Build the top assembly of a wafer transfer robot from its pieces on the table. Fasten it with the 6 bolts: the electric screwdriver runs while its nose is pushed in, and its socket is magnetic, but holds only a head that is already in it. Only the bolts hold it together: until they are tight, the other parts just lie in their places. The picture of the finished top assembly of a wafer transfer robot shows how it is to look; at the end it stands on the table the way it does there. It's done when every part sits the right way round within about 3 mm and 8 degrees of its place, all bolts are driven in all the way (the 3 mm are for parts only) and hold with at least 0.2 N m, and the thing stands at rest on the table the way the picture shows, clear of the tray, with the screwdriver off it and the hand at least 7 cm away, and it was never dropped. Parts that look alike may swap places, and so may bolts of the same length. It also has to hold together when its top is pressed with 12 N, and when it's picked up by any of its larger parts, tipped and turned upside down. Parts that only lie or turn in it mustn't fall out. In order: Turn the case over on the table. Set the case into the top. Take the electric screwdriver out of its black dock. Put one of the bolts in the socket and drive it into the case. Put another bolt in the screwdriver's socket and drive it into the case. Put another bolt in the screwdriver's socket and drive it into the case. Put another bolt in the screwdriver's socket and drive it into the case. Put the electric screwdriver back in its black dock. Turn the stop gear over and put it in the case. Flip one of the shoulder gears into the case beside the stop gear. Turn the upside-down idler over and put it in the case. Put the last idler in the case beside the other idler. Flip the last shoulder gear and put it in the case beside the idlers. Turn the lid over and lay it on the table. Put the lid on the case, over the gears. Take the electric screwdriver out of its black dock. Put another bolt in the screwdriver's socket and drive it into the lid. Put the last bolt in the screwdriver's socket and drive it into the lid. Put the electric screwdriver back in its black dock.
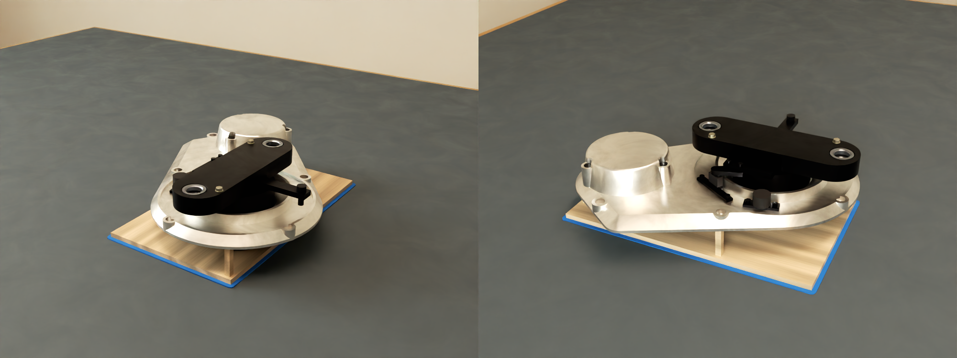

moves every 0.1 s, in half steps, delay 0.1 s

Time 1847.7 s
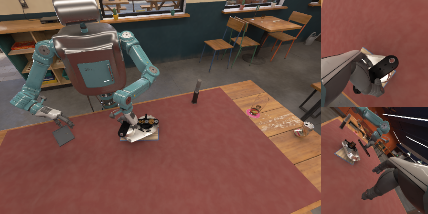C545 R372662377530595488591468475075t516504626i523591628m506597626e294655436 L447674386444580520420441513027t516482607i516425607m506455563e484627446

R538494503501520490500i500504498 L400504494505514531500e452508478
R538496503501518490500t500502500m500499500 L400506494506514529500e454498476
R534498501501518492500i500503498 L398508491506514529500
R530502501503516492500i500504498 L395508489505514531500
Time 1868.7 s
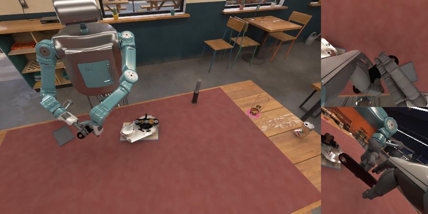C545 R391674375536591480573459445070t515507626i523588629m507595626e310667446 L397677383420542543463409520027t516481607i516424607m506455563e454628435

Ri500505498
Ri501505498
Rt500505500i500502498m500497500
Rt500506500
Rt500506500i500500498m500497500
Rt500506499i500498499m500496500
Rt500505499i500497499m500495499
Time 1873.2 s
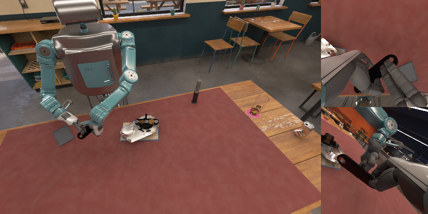C545 R391674375536591480573459445001t516542623i523557625m506558625e310667446 L396677383420542543463409520028t516481607i516423608m506455563e454628435

Ri499492497
Li499500500
L502500498
L510496495
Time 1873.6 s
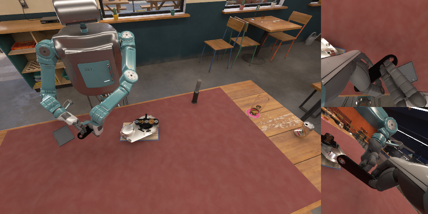C545 R391674375536591480573459445000t516542623i523557625m506558624e310667446 L396677383420542543463409520030t516483608i516421608m506455563e454628435

Rt502512495 L519490492e506482495
L529484484
Rm500496499 L530482482
L517490489m500501505e505482492
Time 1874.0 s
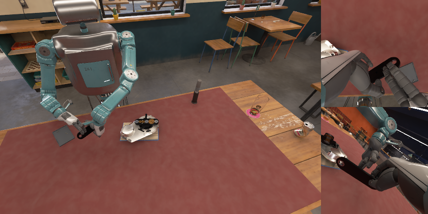C545 R391674375536591480573459445000t516542623i523557625m506558624e310667446 L400675381420542543463409520031t516484608i516421608m506455563e455625434

Lm500501506
L502500500m500500506
Lt499501499m500500506
Lt500501499m500500506
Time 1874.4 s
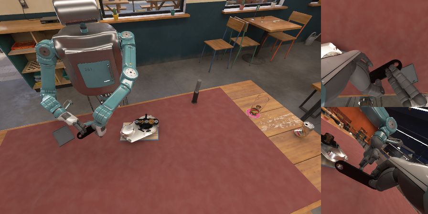C545 R391675375536591480573459445000t516542623i523557625m507558625e310667446 L402674379420542543463409520030t516484608i516421608m506456568e456622433

hold
hold
hold
hold
hold
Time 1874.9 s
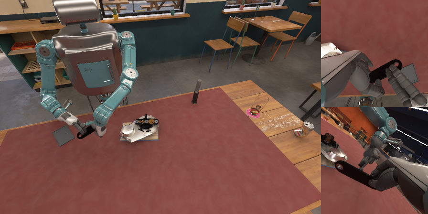C545 R391674375536591480573459445000t516542623i523557625m507558625e310667446 L402674379420542543463409520031t516484607i516421608m506456574e456622433

hold
hold
hold
hold
hold
hold
hold
hold
hold
hold
hold
Rt502512495
hold
hold
hold
hold
hold
hold
hold
Rt503512495
hold
hold
hold
Rt502512495
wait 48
Rt502513495
hold
R498498502 L508498501
R493492509 L526496504498502498500
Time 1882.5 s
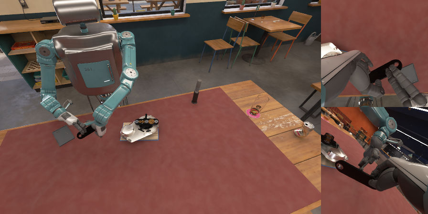C545 R391674375536591480573459445000t517542623i523557625m507558625e310667446 L402674379420542543463409520031t516484607i516421608m506456574e456622433

R489488517502502500500 L547496508496504498500
R486488521504506502500 L567494514492506497500
R488496521506510504500 L583494519488510497500
R492506517509514509500 L594494526486512497500
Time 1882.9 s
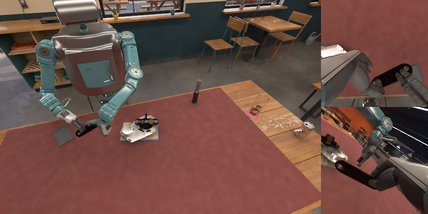C545 R388673378535591480572460443000t517542623i523557625m507558625e308668448 L411673381422545544462411524031t516484607i516421608m506456574e465623435

R497512514511518511500 L598496532486512497500
R499516512513520511500 L597496534486512495500
R501516512513520509500 L597498534486512495500
R499518510513520511500 L595498536488512495500e572492550
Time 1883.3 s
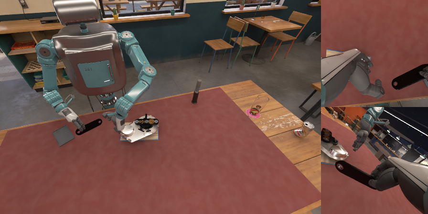C545 R387675381526595483567470432000t517542623i523557625m507558625e312669450 L432672387427552545462415537031t516484607i516421608m506456574e483625444

R499518510513520511500 L595496536488512495500
R499518508513520511500 L593494538486514495500
R501520508513520511500 L593496538486514497500
R501520508511520511500e521502494 L595498538486512497500
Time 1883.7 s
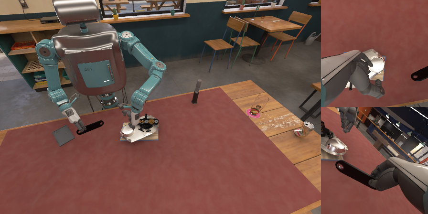C545 R386679383517598489557481420000t517542623i523557625m507558625e318671452 L452672395434559545462421548031t516484607i516421608m506456574e498624456

R501518508511520511500e513498487 L597500538486512495500
R501518506513520511500 L597500542486512495500
R501520506513520511500e514496481 L597498542486512495500
R503522506513520511500e504492474 L597500544486512495500
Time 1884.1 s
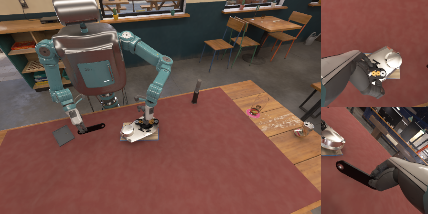C545 R386683385508600496546493411000t517542623i523557625m507558625e323671450 L473672404440566544465428560031t516484607i516421608m506456574e509622469

R502522504511518511500e502490472 L593500542488512495500
R504526504511518509500e508494479 L591500540488512495500
R504534504509516509500 L593498538486512495500
R502544502506510504500 L595498540486512495500
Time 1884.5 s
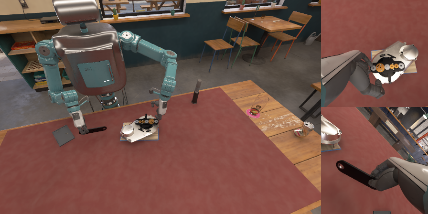C545 R387689387500600505533504406000t517542623i523557625m507558625e324670445 L493672413446573543468436569031t516484607i516421608m506456574e515618482

R500550504 L591498538486512497500
R498548502 L581500535488510497500
R500538502 L566502528490508497500
R500528502 L546502520494506497500
